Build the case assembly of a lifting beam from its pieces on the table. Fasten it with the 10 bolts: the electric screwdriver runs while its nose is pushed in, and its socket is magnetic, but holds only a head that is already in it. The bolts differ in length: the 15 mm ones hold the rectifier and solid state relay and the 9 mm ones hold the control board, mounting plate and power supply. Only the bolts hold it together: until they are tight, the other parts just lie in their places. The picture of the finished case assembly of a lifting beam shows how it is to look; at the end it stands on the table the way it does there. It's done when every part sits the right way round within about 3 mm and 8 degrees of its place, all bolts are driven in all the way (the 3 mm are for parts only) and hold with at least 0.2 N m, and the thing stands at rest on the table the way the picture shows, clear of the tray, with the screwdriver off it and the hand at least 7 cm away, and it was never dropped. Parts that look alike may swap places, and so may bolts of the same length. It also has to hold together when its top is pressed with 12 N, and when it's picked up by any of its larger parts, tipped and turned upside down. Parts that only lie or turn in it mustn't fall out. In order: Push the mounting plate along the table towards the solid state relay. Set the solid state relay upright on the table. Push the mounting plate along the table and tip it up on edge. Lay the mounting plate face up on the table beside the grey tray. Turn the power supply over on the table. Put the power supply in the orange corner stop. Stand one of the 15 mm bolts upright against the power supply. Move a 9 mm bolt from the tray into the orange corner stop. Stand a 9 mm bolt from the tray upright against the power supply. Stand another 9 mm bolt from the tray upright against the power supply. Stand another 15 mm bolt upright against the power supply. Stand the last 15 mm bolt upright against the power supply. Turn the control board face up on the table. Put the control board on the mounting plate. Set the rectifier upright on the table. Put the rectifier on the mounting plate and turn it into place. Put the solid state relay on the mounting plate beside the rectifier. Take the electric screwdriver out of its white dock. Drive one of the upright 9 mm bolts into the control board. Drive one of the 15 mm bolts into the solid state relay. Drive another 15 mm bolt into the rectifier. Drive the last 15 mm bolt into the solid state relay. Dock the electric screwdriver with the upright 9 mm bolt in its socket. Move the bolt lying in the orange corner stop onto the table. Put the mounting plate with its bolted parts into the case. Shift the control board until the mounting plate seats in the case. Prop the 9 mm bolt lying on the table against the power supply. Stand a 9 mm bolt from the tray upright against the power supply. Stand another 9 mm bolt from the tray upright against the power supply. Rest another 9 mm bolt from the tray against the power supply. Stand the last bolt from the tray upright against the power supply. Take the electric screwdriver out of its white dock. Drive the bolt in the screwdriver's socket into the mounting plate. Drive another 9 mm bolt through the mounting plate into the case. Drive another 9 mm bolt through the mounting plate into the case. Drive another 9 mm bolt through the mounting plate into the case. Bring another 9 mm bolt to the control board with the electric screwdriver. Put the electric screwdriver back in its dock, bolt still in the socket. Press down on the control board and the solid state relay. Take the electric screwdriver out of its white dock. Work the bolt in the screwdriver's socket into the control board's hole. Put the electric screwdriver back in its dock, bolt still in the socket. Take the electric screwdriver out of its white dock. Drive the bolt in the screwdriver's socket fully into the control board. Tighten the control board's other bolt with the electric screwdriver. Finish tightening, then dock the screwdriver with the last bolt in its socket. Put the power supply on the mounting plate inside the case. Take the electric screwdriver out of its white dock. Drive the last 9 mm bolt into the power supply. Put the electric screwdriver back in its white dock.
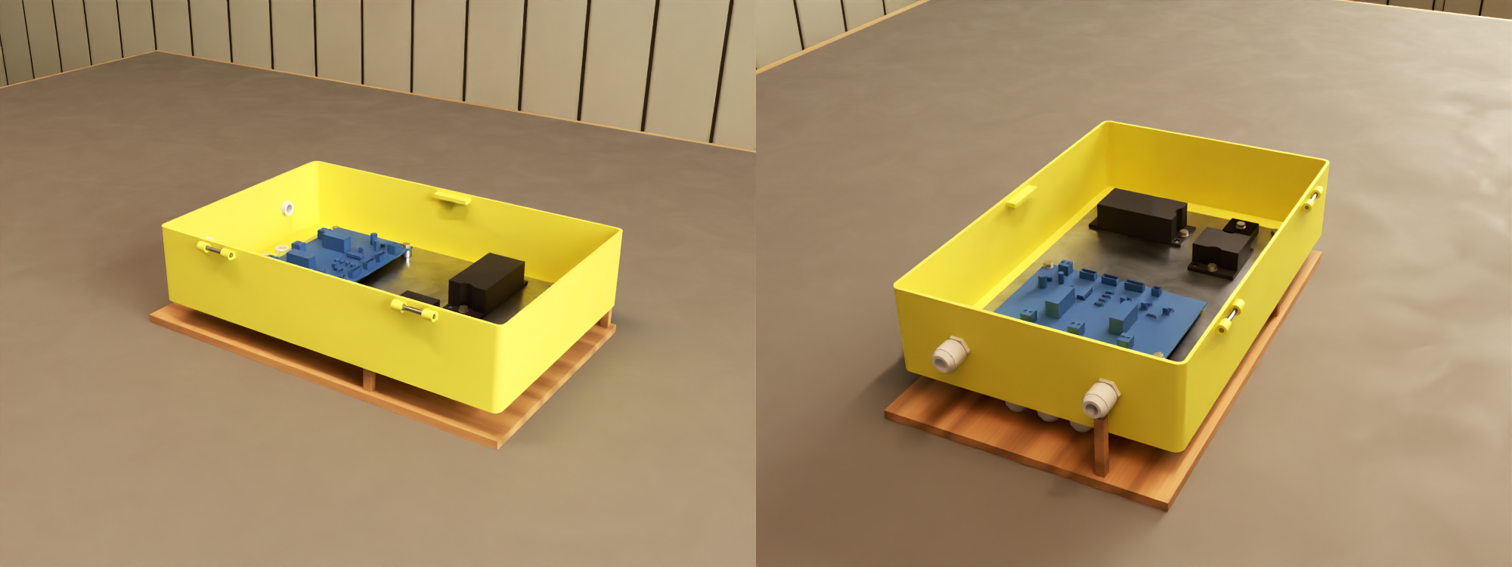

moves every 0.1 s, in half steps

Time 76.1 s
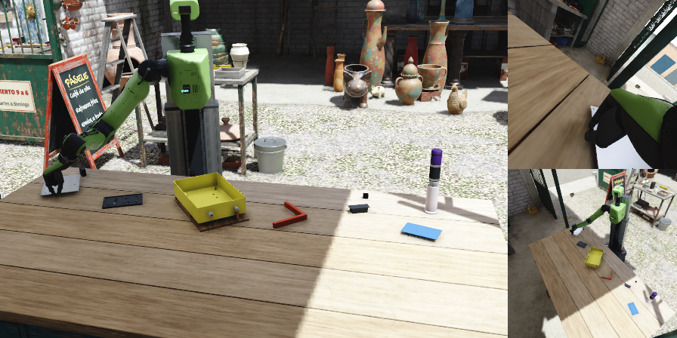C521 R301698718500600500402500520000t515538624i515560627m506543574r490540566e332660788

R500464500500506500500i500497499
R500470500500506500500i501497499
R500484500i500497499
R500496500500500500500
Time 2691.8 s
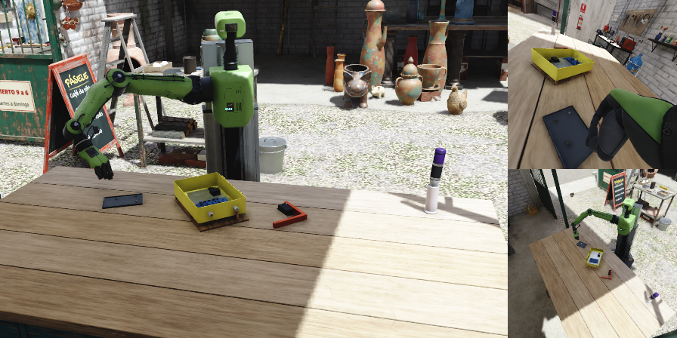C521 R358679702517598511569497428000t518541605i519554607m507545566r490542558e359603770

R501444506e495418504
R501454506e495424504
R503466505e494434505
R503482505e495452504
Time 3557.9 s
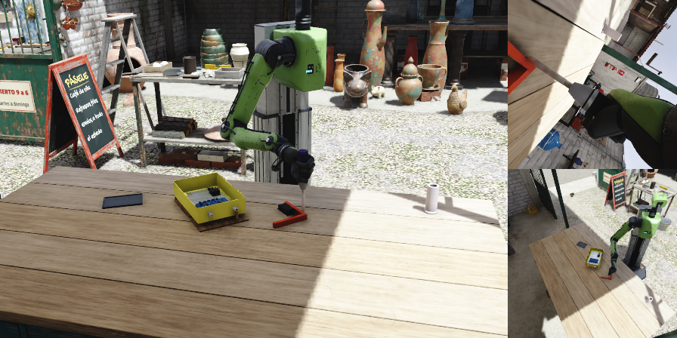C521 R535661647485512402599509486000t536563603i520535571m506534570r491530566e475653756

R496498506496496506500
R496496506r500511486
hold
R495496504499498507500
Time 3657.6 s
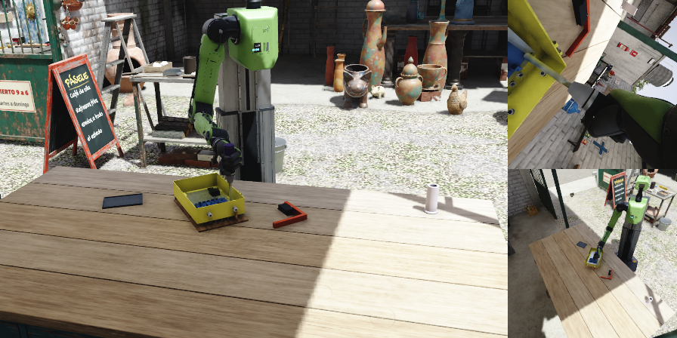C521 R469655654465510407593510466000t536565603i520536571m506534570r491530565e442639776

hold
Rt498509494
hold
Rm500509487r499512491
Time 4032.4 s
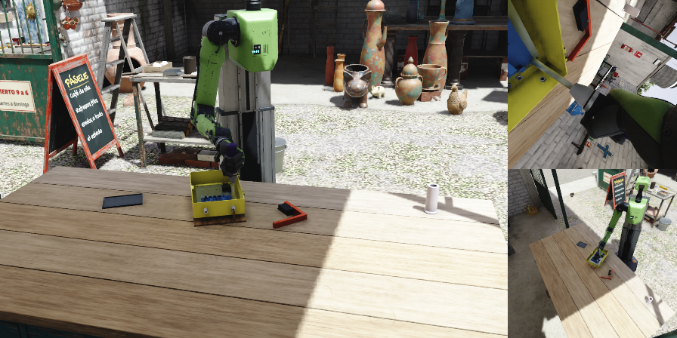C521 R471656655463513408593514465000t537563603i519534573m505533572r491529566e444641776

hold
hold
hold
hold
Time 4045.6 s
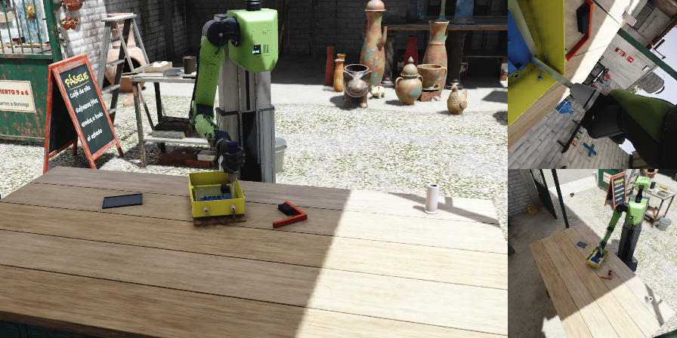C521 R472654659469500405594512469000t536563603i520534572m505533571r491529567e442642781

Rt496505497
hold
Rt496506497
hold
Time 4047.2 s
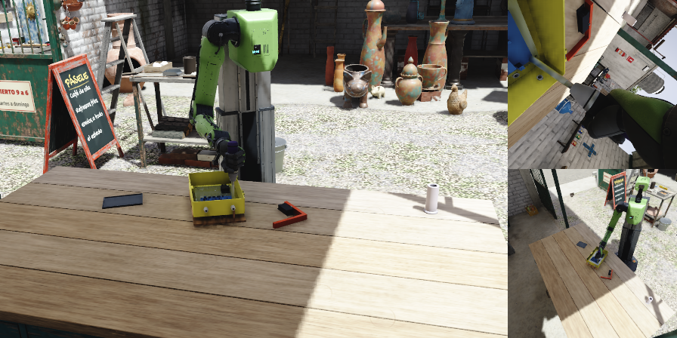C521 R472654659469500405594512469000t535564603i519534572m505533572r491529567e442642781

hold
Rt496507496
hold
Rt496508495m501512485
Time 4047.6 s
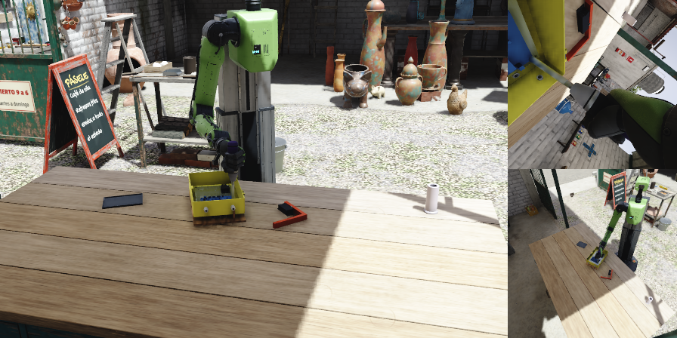C521 R472654659469500405594512469000t535564603i519534572m505533572r491529567e442642781

hold
hold
hold
Rt497508495
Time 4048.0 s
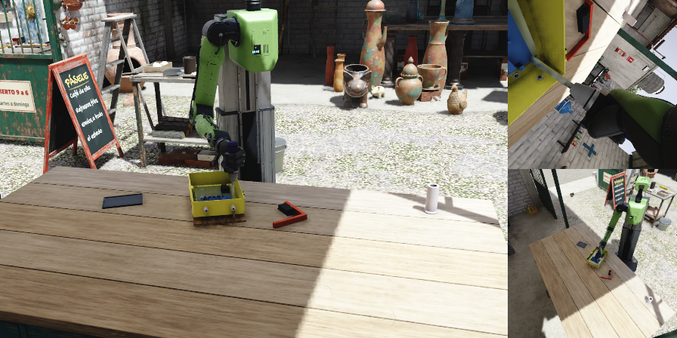C521 R472654659469500405594512469000t535564602i519534572m506533571r491529567e442642781

hold
Rm500512486
Rt497509495
hold
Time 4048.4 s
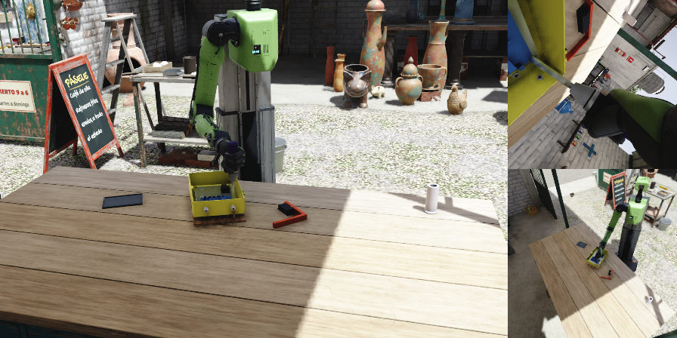C521 R472654659469500405594512469000t535565602i519534572m506533571r491529567e442642781

hold
Rt497509494
hold
Rm499512486
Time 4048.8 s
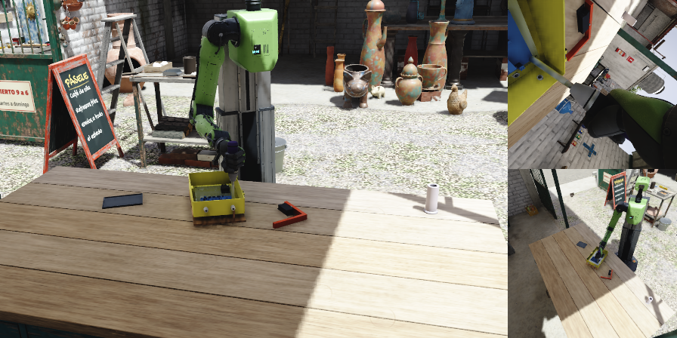C521 R472654659469500405594512469000t535565602i519534572m506533572r491529567e442642781

hold
Rt497509494i503511482
hold
Rt498509493
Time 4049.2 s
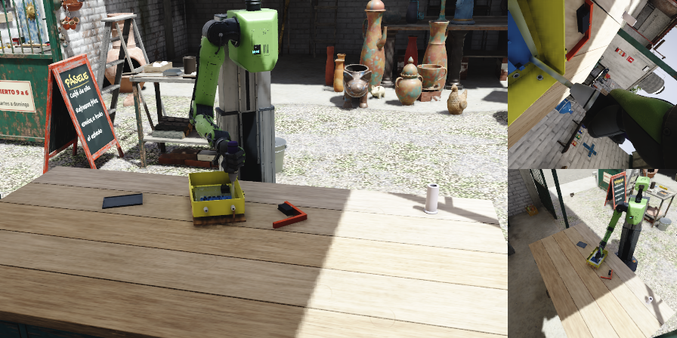C521 R472654659469500405594512469000t535565602i519534572m505533572r491529567e442642781

hold
hold
hold
Rm500512485
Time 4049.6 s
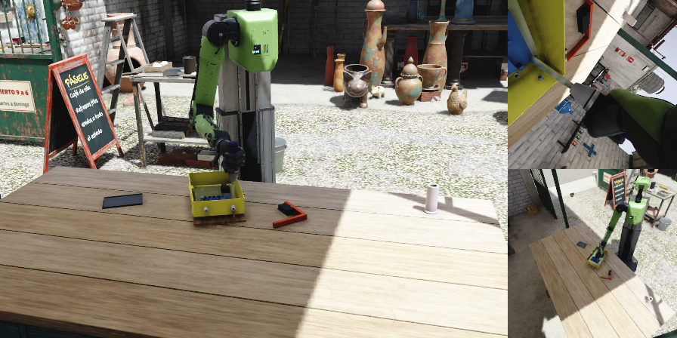C521 R472654659469500405594512469000t536566601i520534572m505533572r491529567e442642781

hold
Rt498508495
hold
hold
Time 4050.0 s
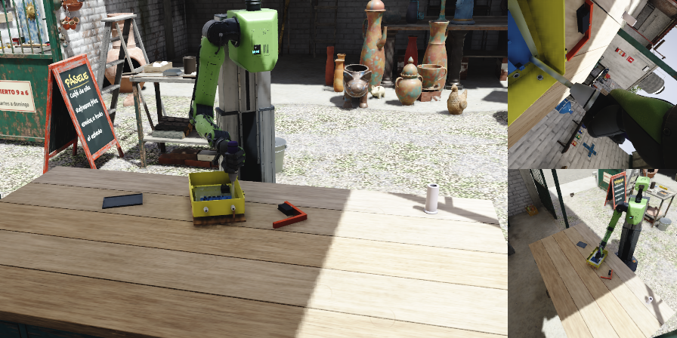C521 R472654659469500405594512469000t536566601i520534572m505533571r491529567e442642781

hold
Rt498507496
hold
hold
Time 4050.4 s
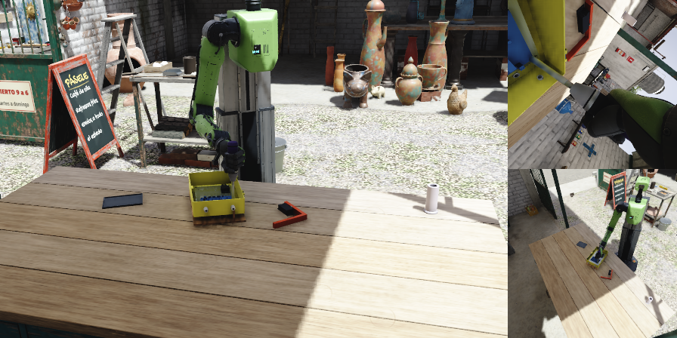C521 R472654659469500405594512469000t537566601i520534572m505533571r491529567e442642781

R497500499498500505500
R494502496501500502500
R492502493502500499500
R490502494502500499500
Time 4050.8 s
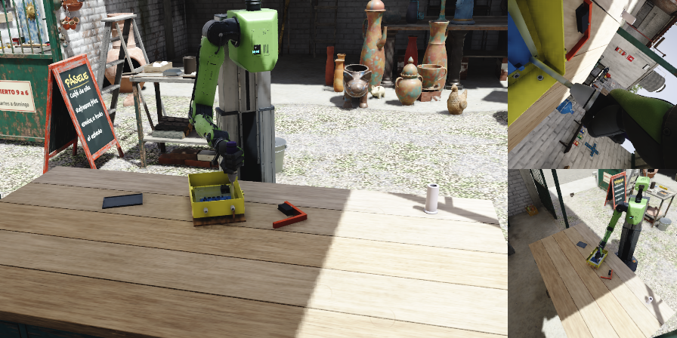C521 R471655659468503405594510468000t537565601i520534572m505533571r491529567e441642781

R490500494502502499500m501512486
R491500491504502498500
R490502489504502498500
R489502492503502496500t497507496m500512486
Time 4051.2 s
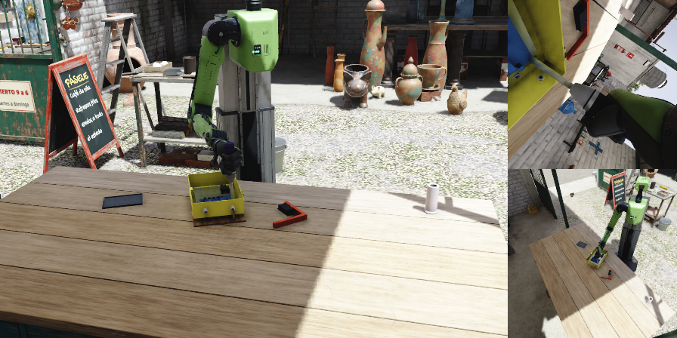C521 R470656657467507406594508467000t537565601i520534572m506533571r491529567e440641779

R490500494
hold
hold
hold
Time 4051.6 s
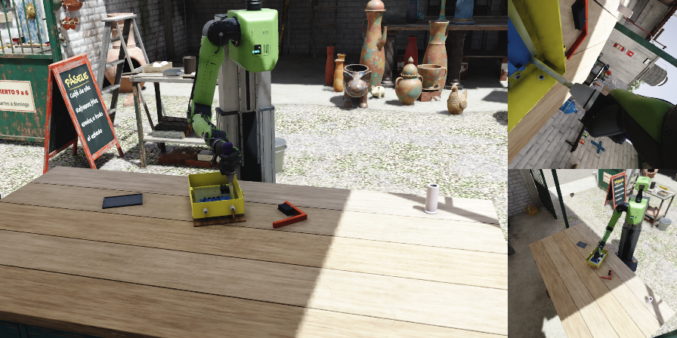C521 R469656657466508406594507467000t537565601i520534572m506533571r491529567e439641779

hold
hold
Ri502511482
hold
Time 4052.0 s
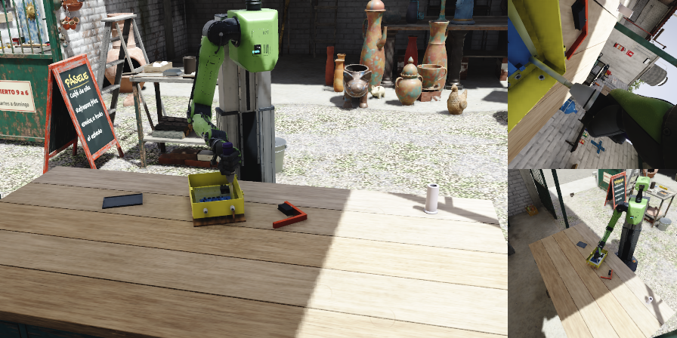C521 R469656657466508406594507467000t537565601i520534572m506533571r491529567e439641779

hold
hold
hold
Rm499512486
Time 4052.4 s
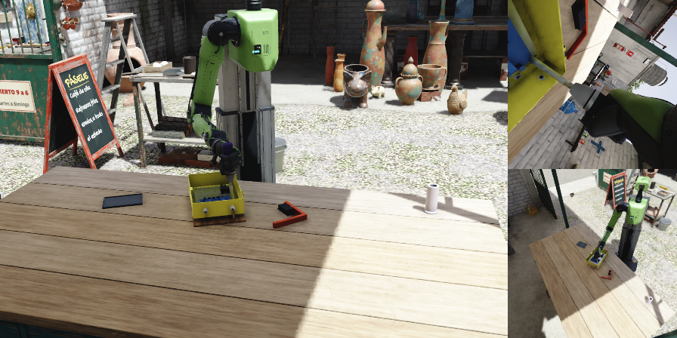C521 R469656657466508406594507467000t537565601i520534572m506533571r491529567e439641779

hold
hold
hold
hold
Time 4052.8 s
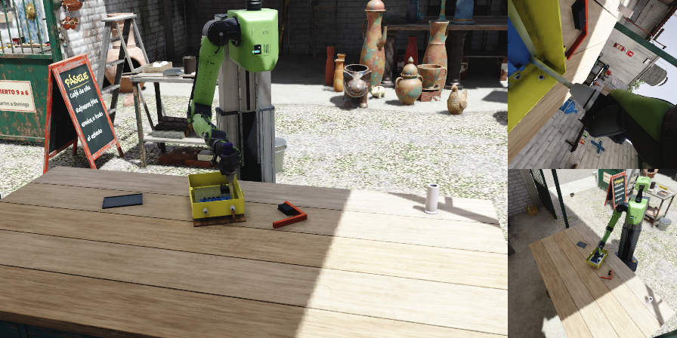C521 R469656657466508406594507467000t537565601i520534572m505533571r491529567e439641779

hold
hold
Rm500512486
hold
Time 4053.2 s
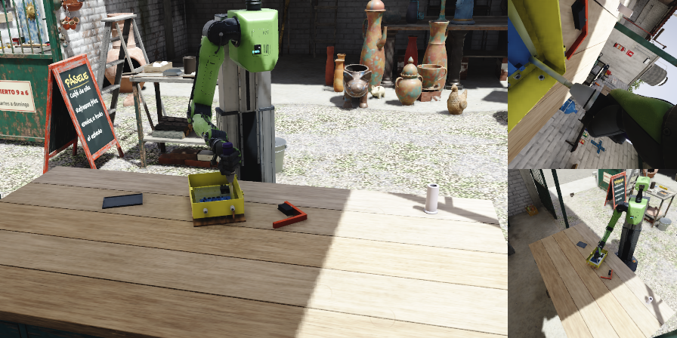C521 R469656657466508406594507467000t537565601i520534572m505533571r491529567e439641779

hold
hold
hold
hold
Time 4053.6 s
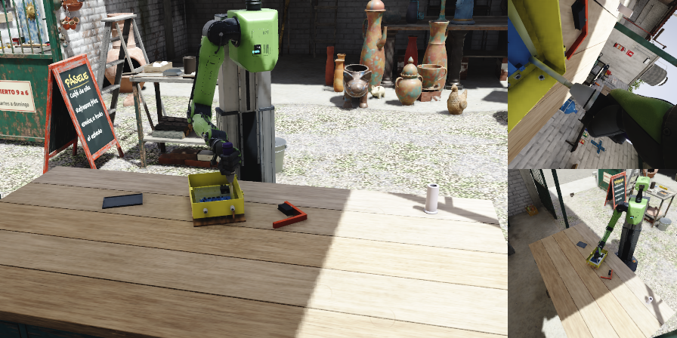C521 R469656657466509406594507467000t537565601i520534572m505533571r491529567e439641779

Rt497507495
hold
hold
Rt497507496
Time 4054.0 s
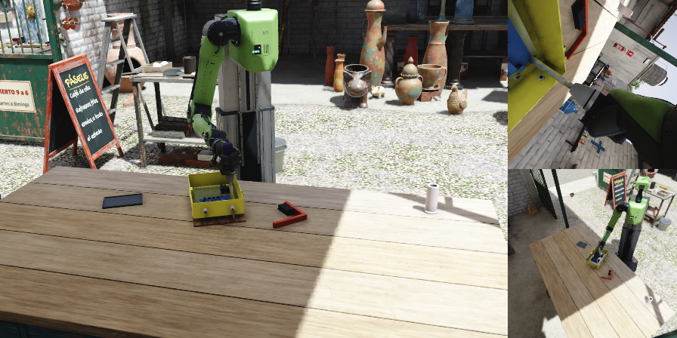C521 R469656657466509406594507467000t536566601i520534572m505533571r491529567e439641779

Rm501512486
hold
hold
Rt497507496
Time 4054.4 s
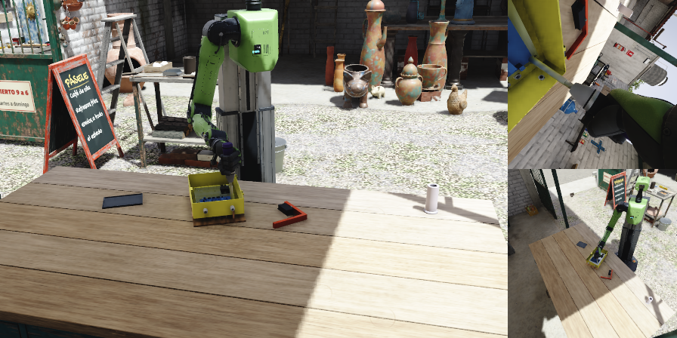C521 R469656657466508406594507467000t536566601i520534572m506533571r491529567e439641779

hold
hold
hold
Rm500512486
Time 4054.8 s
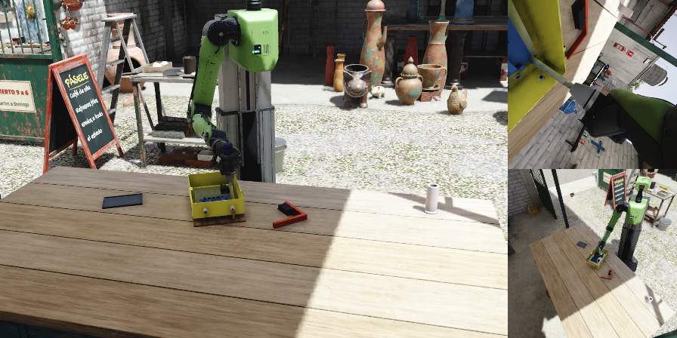C521 R469656657466508406594507467000t536565601i520534572m506533571r491529567e439641779

Rr498513485
Rt497507496
hold
hold
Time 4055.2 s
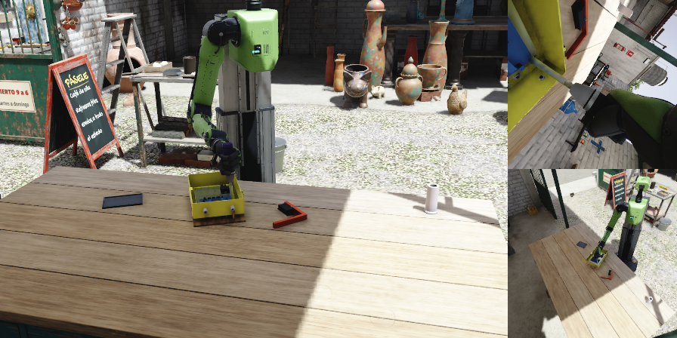C521 R469656657466508406594507467000t536565601i520534572m506533571r491529567e439641778

hold
Rt497507496
Rm499513486
hold
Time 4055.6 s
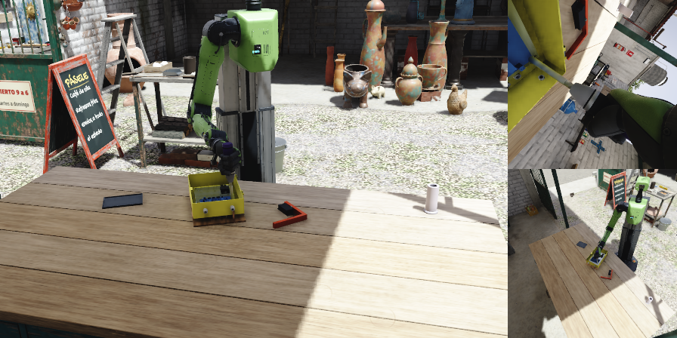C521 R469656657466508406594507467000t536565602i519534572m505533571r491529567e439641778

hold
hold
Rt497507496
hold
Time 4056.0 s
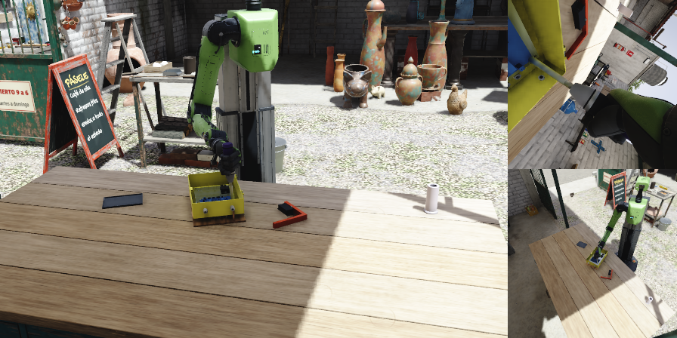C521 R469656657466509406594507467000t536565602i519534572m505533571r491529567e439641779

hold
Rm500512486r499514485
hold
hold
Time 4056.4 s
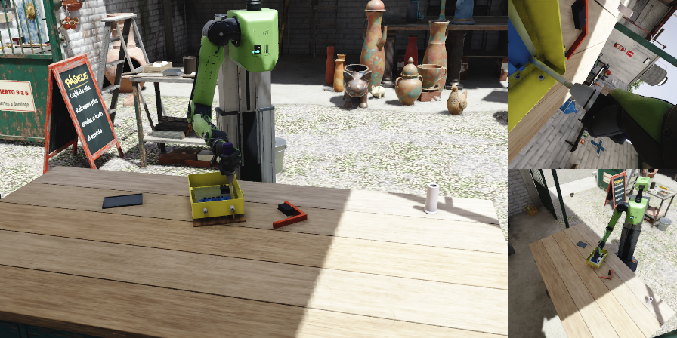C521 R469656657466508406594507467000t536565602i519534572m505533571r491529567e439641778

hold
hold
Rm501512486
hold
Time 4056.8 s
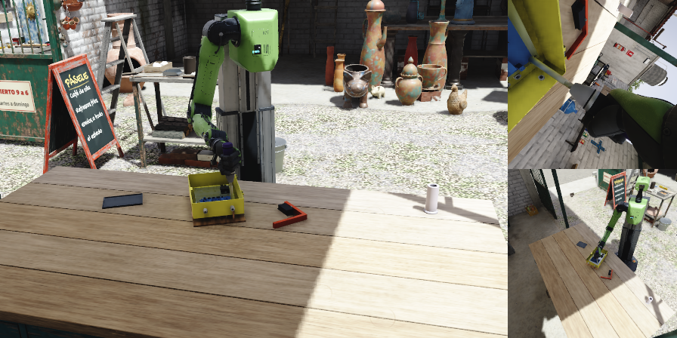C521 R469656657466508406594507467000t536565602i519534572m505533571r491529567e439641778

Rt498507496i502510481
R497500499
hold
hold
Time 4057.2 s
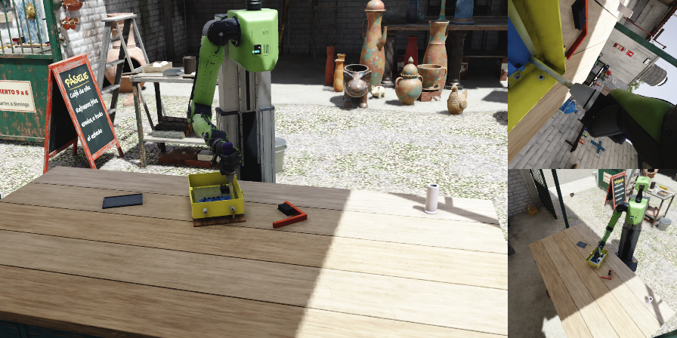C521 R469656657466508406594507467000t537565602i519534572m506533571r491529567e439641779

hold
hold
Rm500512486
hold
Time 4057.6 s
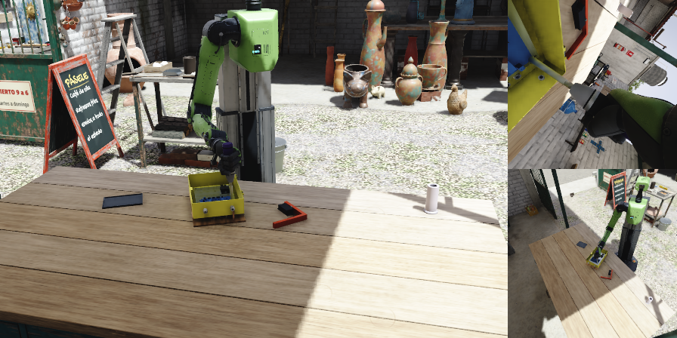C521 R469656657466508406594507467000t537565602i519534572m506533571r491529567e439641779

hold
hold
hold
hold
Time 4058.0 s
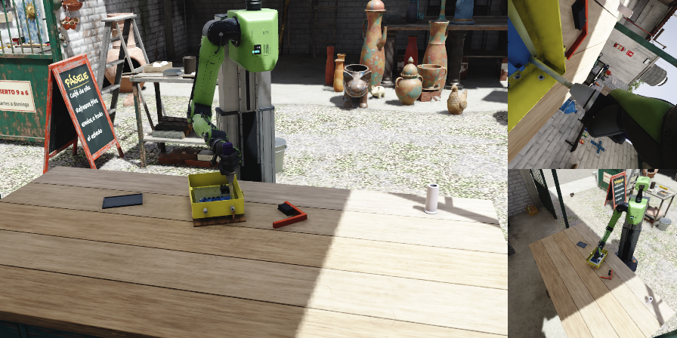C521 R469656657466508406594507467000t537565602i519534572m506533571r491529567e439641779

hold
Rt497508495
Rm499512486
hold
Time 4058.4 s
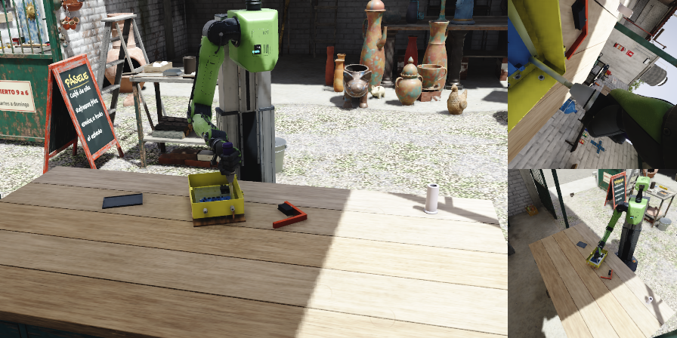C521 R469656657466508406594507467000t537565602i519534572m505533571r491529567e439641779

hold
hold
hold
hold
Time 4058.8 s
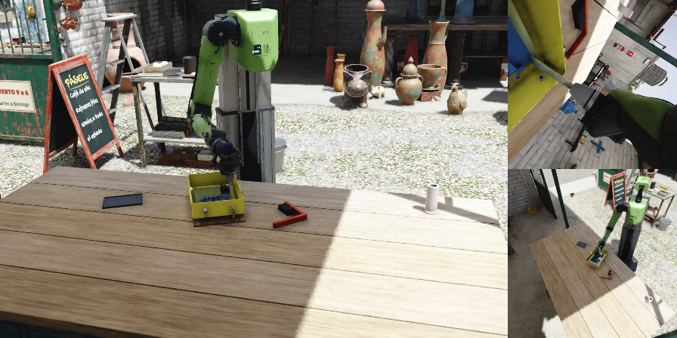C521 R469656657466508406594507467000t537565602i519534572m505533571r491529567e439641779

hold
Rm500512486
hold
hold
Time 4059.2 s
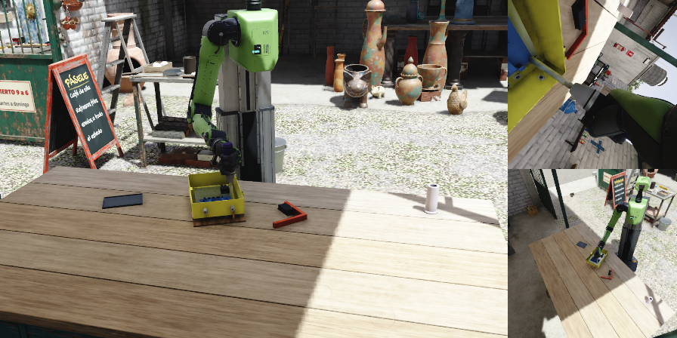C521 R469656657466508406594507467000t537565602i519534572m505533571r491529567e439641779

hold
hold
Rm501512486
hold
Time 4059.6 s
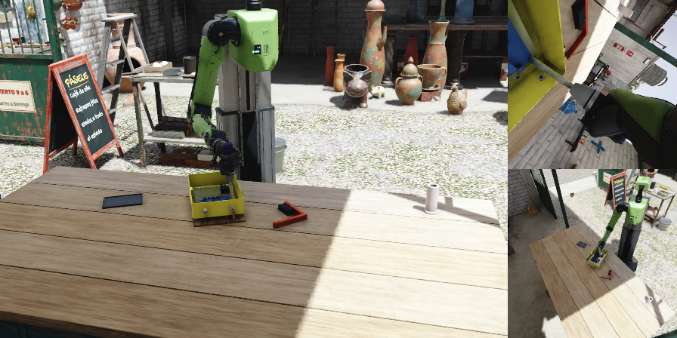C521 R469656657466508406594507467000t537565602i519534572m505533571r491529567e439641779

hold
hold
hold
hold
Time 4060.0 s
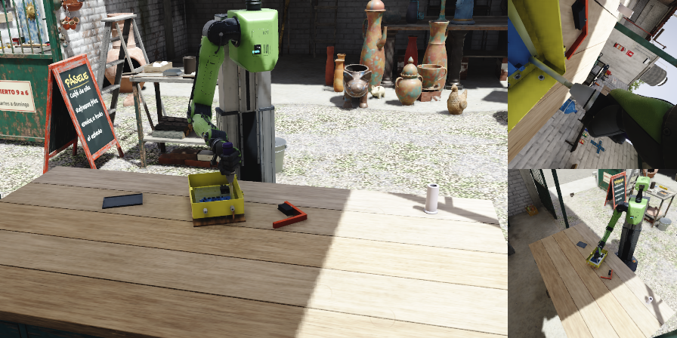C521 R469656657466508406594507467000t537565602i519534572m506533571r491529567e439641779

hold
Ri503510482
Rm500512486
hold
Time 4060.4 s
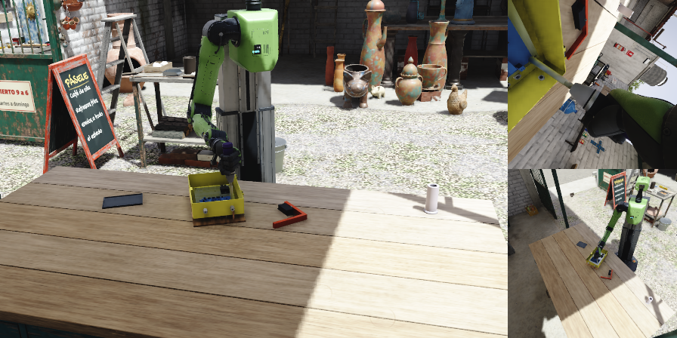C521 R469656657466508406594507467000t537565602i520534572m506533571r491529567e439641779

hold
hold
hold
hold
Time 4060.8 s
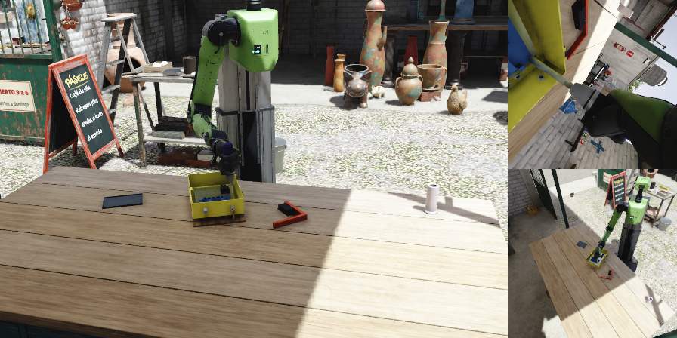C521 R469656657466508406594507467000t537565602i520534572m506533571r491529567e439641779

hold
hold
Rm499512486
hold
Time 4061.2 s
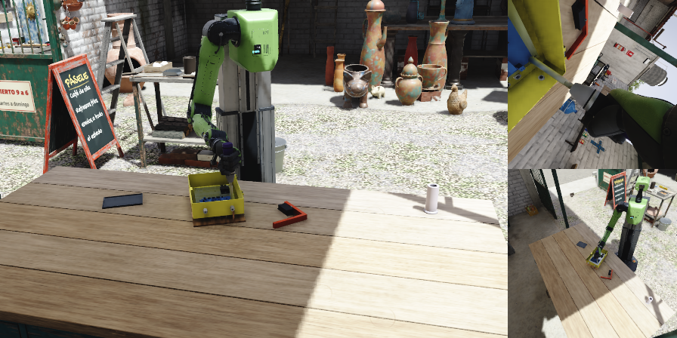C521 R469656657466508406594507467000t537565602i520534572m505533571r491529567e439641779

hold
hold
hold
hold
